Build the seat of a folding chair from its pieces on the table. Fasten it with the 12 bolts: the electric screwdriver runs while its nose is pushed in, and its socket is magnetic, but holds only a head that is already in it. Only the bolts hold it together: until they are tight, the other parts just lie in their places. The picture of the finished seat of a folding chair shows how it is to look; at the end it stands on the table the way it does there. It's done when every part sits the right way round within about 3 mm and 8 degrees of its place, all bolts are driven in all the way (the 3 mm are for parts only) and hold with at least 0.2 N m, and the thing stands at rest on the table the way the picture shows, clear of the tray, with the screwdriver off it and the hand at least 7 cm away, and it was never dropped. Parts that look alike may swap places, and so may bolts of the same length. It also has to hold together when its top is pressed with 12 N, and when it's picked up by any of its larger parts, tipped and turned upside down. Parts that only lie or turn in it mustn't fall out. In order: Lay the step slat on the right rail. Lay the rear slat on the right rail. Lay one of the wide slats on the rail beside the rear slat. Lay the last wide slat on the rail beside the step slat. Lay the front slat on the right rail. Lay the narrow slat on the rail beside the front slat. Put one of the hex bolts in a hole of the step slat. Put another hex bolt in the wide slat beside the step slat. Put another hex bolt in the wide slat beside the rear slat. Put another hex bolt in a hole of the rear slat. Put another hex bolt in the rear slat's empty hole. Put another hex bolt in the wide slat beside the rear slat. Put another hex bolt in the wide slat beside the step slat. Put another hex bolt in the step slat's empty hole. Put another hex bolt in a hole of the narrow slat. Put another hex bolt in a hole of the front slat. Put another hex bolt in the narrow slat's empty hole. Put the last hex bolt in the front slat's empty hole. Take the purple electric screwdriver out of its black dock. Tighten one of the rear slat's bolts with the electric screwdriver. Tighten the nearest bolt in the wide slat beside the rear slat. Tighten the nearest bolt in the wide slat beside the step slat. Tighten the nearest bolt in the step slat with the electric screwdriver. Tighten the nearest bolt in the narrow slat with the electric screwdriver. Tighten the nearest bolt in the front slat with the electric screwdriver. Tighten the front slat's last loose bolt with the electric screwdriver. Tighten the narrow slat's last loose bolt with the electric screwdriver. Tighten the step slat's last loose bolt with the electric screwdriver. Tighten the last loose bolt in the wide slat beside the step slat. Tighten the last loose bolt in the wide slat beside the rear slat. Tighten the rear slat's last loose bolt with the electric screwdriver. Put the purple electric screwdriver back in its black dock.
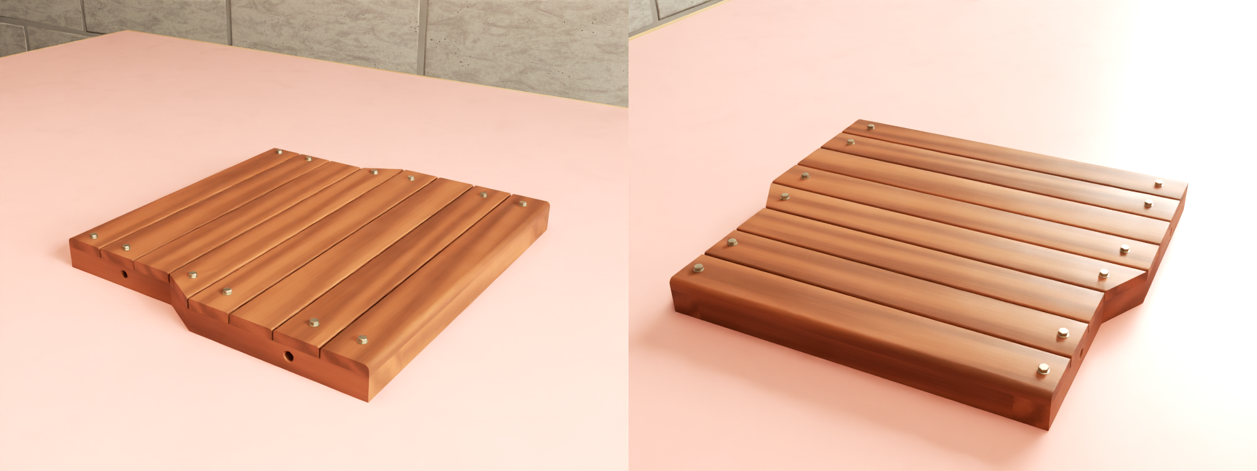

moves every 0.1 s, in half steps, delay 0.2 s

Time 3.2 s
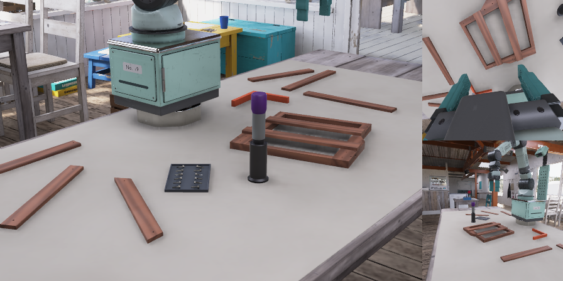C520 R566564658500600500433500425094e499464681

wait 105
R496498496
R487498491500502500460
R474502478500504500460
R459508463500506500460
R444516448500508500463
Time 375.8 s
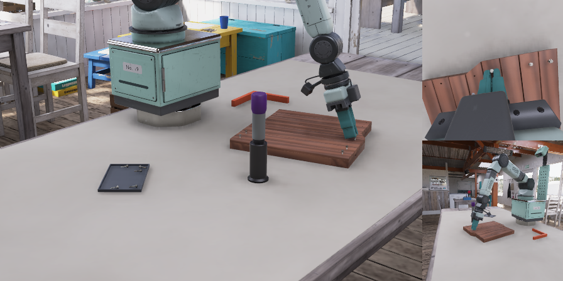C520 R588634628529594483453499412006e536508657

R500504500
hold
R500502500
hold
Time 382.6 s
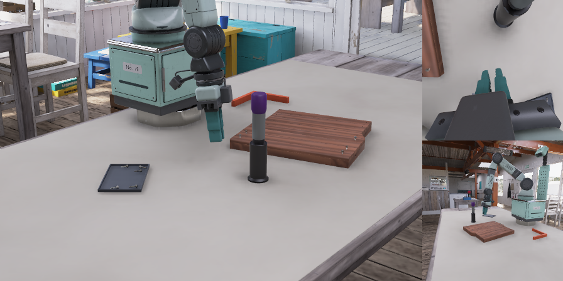C520 R502626601511599489476492403013e482489627

R410514442499490508500
R409516438499492508500
R411520438499492508500
R415522440499492508500
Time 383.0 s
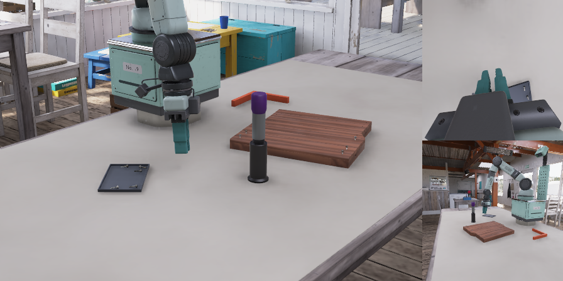C520 R480628587505599489485490402013e466493621

R422524446498494506500
R441524456498496504500
R459524467498496504500
R479520482
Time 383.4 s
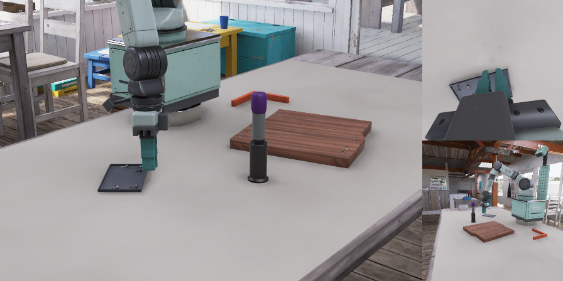C520 R463633575500599489490489401013e451501617

R489512493
hold
hold
hold
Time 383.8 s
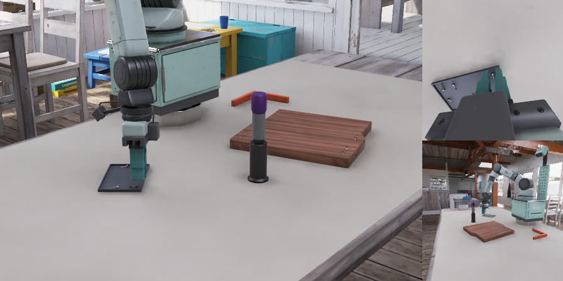C520 R459637572499599488492488401013e448506615

hold
hold
hold
hold
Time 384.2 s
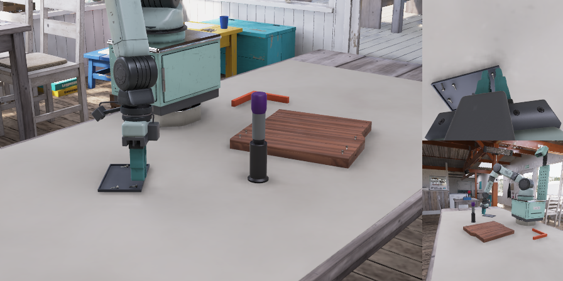C520 R459637572499599488492488401013e448506615

hold
hold
hold
hold
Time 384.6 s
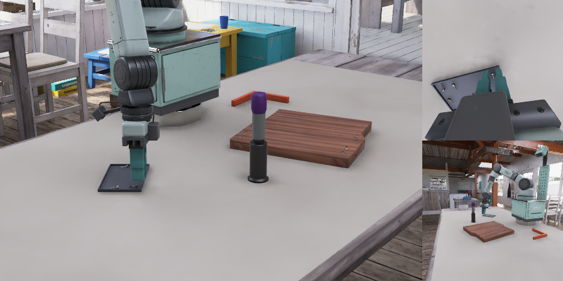C520 R459637572499599488492488401013e448506615

hold
hold
hold
hold
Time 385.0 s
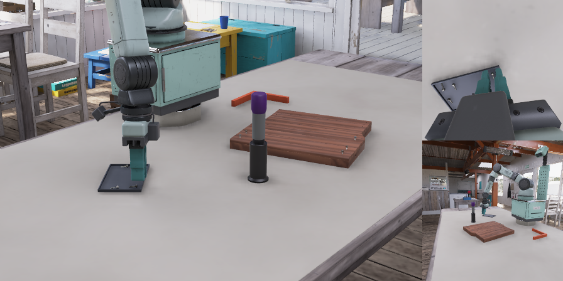C520 R459637572499599488492488401013e448506615

hold
hold
hold
hold
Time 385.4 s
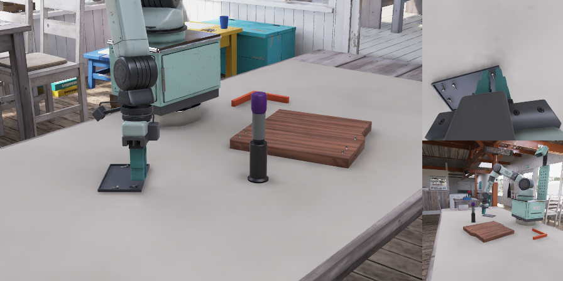C520 R459637572499599488492488401013e448506615

hold
hold
hold
hold
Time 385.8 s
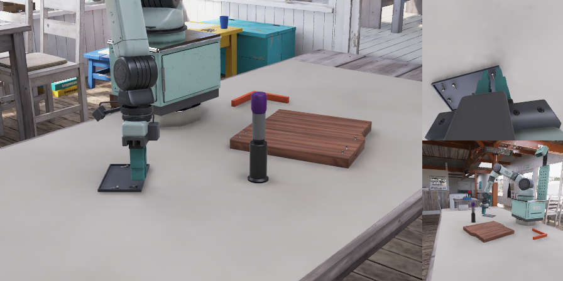C520 R459637572499599488492488401013e448506615

hold
hold
hold
hold
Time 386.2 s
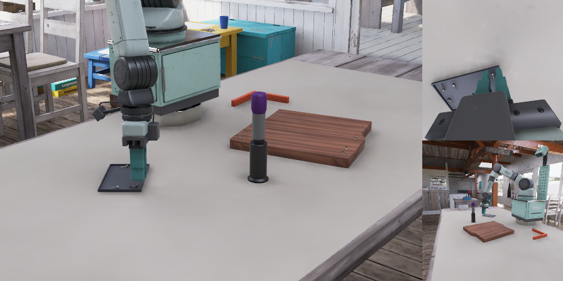C520 R459637572499599488492488401013e448506615

hold
hold
hold
hold
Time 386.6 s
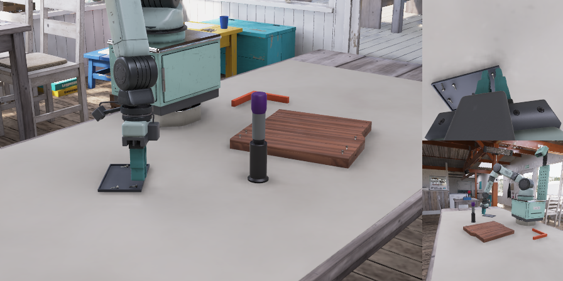C520 R459637572499599488492488401013e448506615

hold
hold
hold
hold
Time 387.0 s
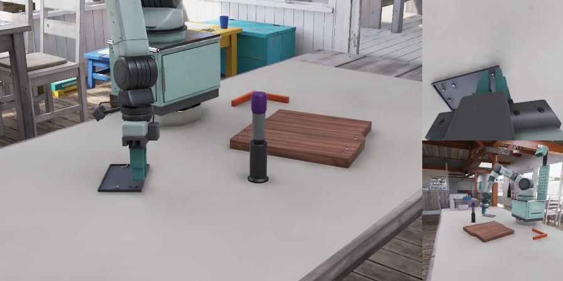C520 R459637572499599488492488401013e448506615

hold
hold
hold
hold
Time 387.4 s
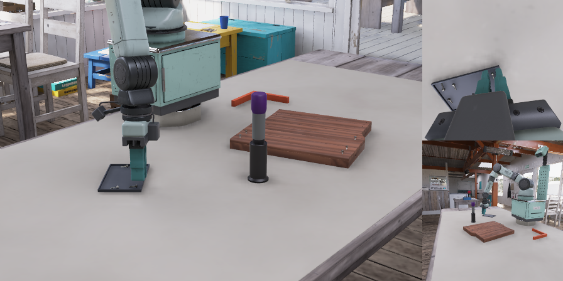C520 R459637572499599488492488401013e448506615

hold
hold
hold
R500502500
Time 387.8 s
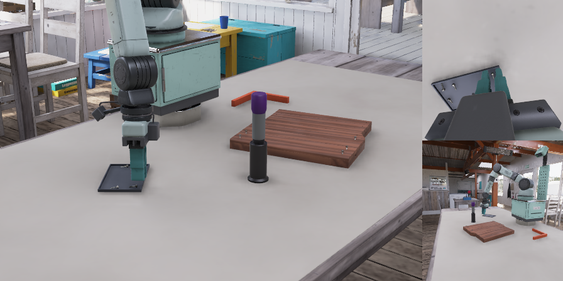C520 R459637572499599488492488401013e448506615

R498504500
R494506500
R490508501
R492508501
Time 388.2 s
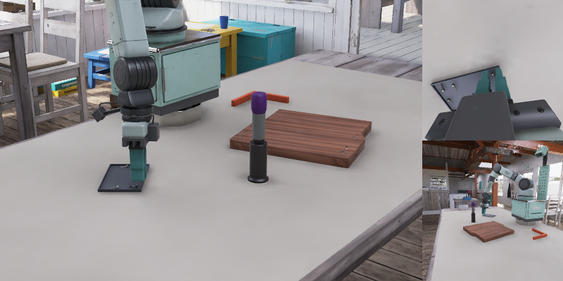C520 R458637572499599488492488401013e448506614

R492508501
R492508501
R492508501
R494506502
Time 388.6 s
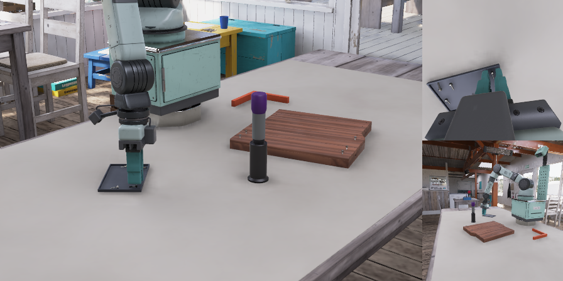C520 R456639572499599488492488401013e447507614

R492506501
R492508501
R494506500
R498504500
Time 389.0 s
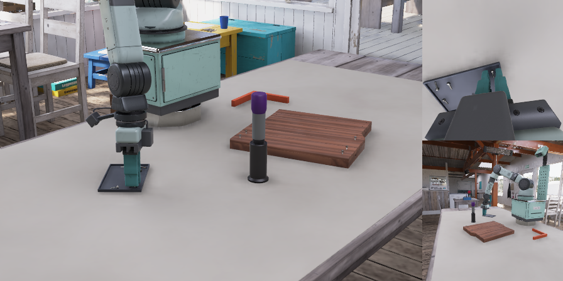C520 R455640572499599488492488401013e446509614

hold
R500504500
hold
R500504500
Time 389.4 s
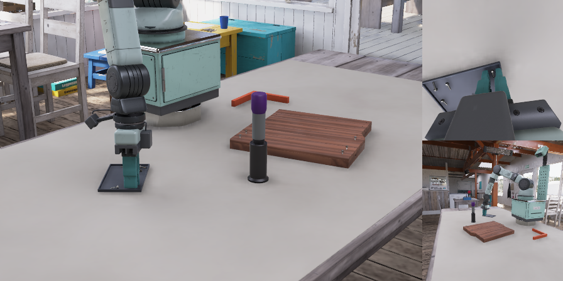C520 R455641572499599488492488401013e446509613

R500500500
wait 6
R500500500500500500494
hold
hold
hold
hold
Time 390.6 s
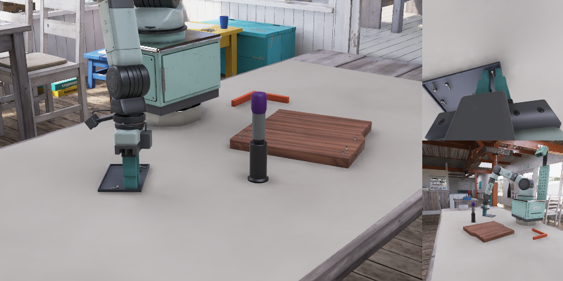C520 R454641572499599488492488401007e446510613

R498500502
hold
R496500504
R496500506
R494500506
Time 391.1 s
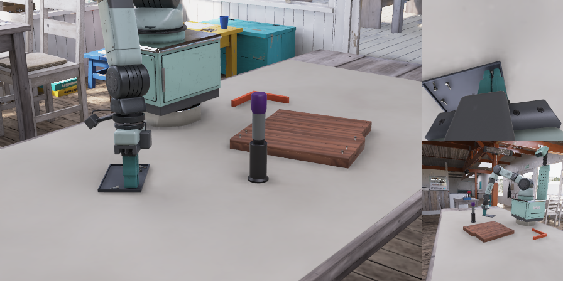C520 R454641573499599488492488401007e446509613

R496500504498500500507
R498500504
R500500502500500500500
hold
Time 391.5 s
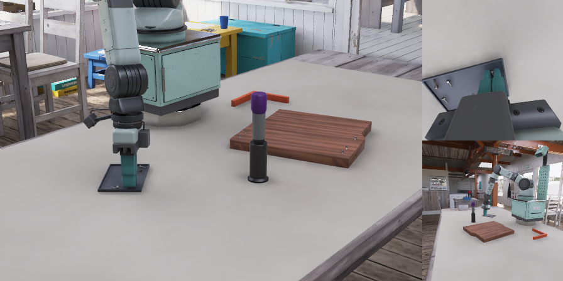C520 R453641574499599487492487401013e446509614

hold
R502494500
R502484502502500500500
R512476501508500499500
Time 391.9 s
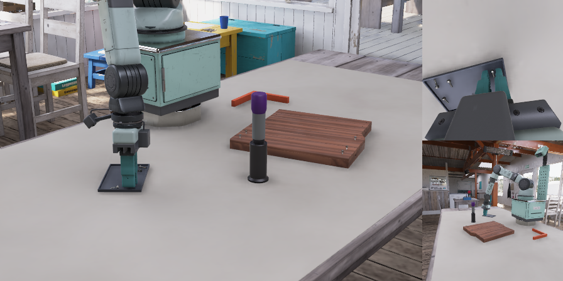C520 R453641574499599488492488401014e446509614

R526472500514500499500
R528474500514500499500
R522480502514500499500
R514488501
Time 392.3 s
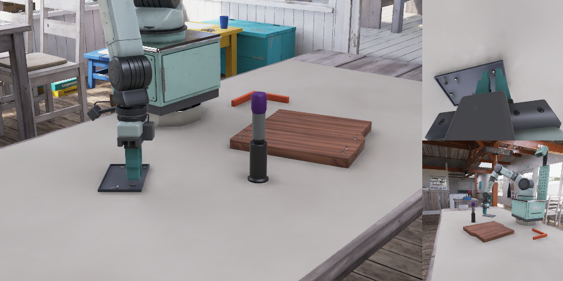C520 R457636574499600494492494401014e443507615

hold
hold
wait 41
R500496500502500504500
R498494500503500510508
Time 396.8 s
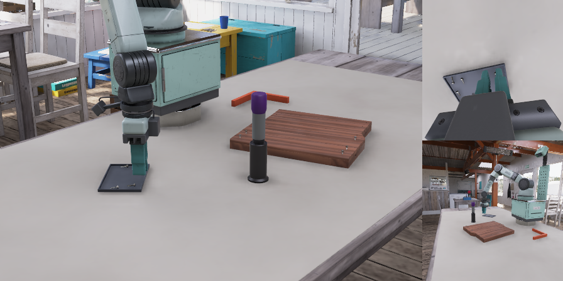C520 R459634575500600499492499400014e442507616

R496494500502500522500
R492496503503498536500
R492498501506498550500
R488500501506500560500
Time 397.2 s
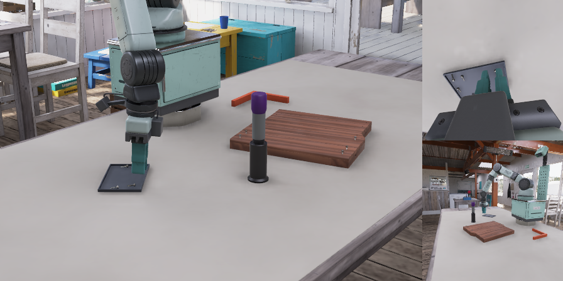C520 R459633575489599500492500400021e448505615

R488500501507500564500
R488498499505498566500
R490498499505498564500
R492500501504500558500
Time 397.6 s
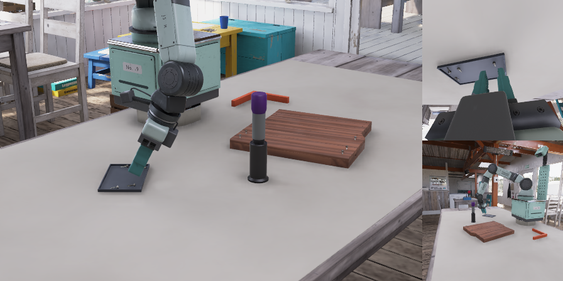C520 R456633575449586504492501400022e474510612

R496506500503500546500e560574496
R498512500502498532500
R500514500501498518500
R500512500501500508500
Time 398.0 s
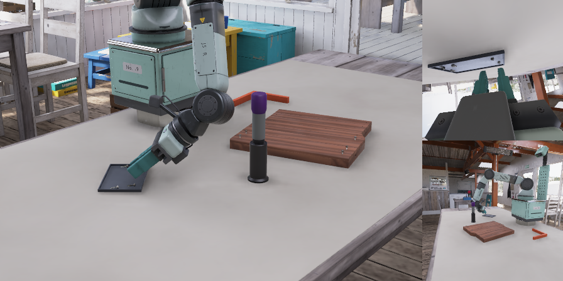C520 R455633575421561506493500400022e493525611

hold
hold
hold
hold
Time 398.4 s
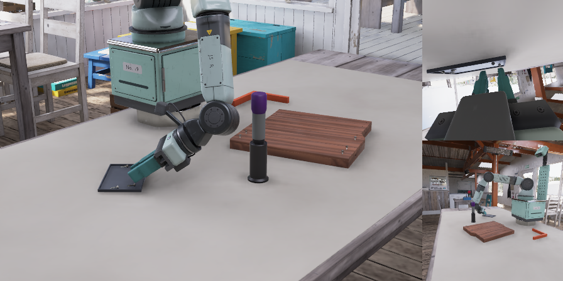C520 R455635575418557506493500400022e496531611

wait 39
R498502500500498500492
R498506498
R496508496500498502500
R496508496
R496508498500498500500
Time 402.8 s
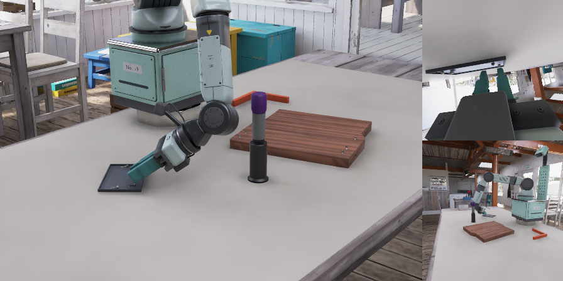C520 R455636575418557505494500400013e496531611

R496510498500498500500
R496508498
R498506500500498500500
R500504500
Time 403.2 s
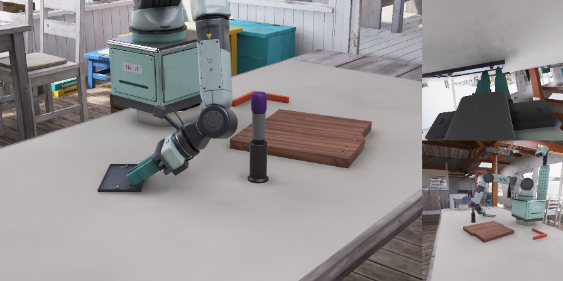C520 R454638574417556504495500400014e496533610

R500504500
hold
R500502498
R500504500
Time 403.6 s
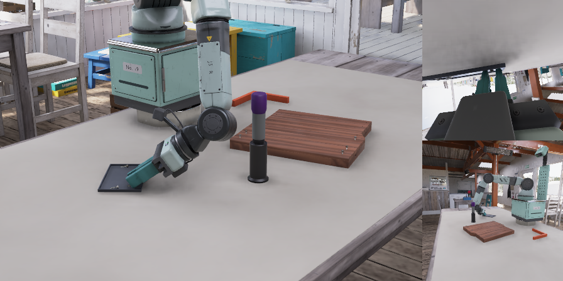C520 R454639574417556504496500400014e496534610

hold
R500500500
hold
hold
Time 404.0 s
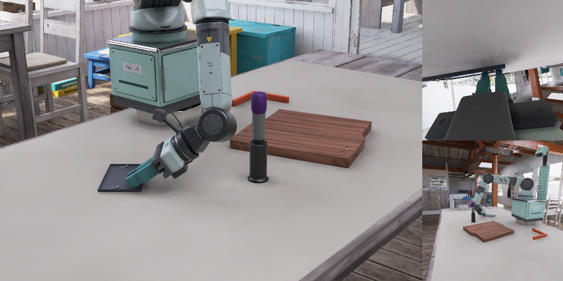C520 R453639574417556503496500400014e496535610

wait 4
R500500502500500500487
hold
R500500500
hold
hold
hold
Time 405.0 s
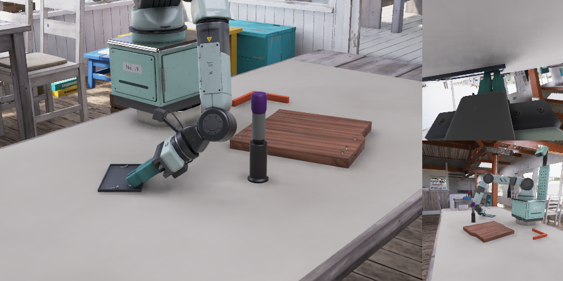C520 R453639574417556503496500400006e496535610

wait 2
R500496500
R500490500
R500482500
R500474500
R500474500
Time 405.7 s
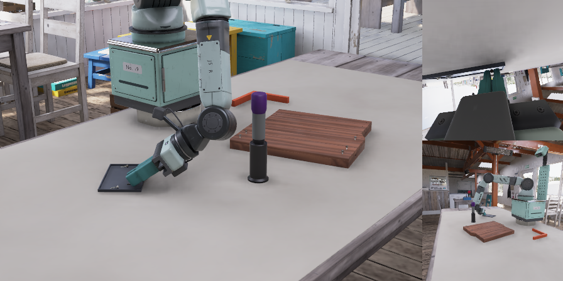C520 R453638574417556503496500400006e496534610

R500480498
R502488500
R500494500
hold
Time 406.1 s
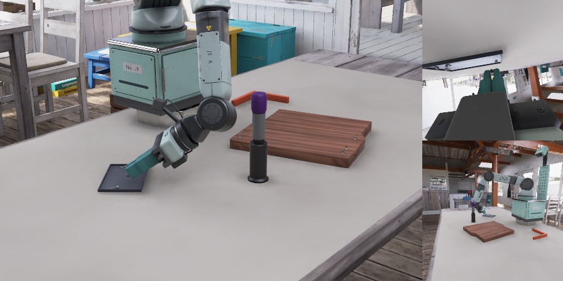C520 R453633574417556503496500400006e496529611

hold
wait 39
R502498500
R504494498
R510488495500502494500
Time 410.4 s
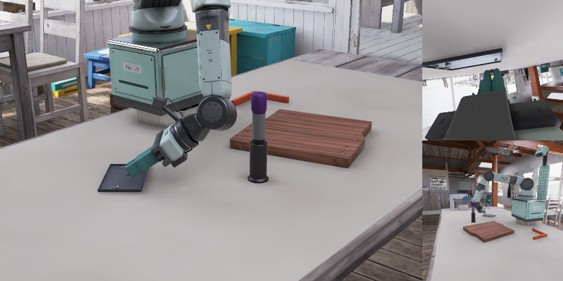C520 R453633574417556503496500400006e496529611

R520480493499504486500
R531472488499506480500
R543470483498508472500
R553472480498510466500
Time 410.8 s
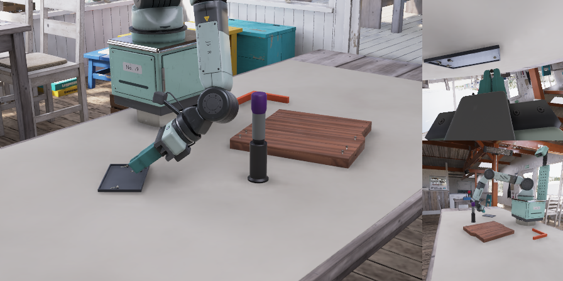C520 R457629572421561505494500400006e495525612

R556470476495512464500
R556472474495512464500
R558470474495510462500
R558470474493510462500
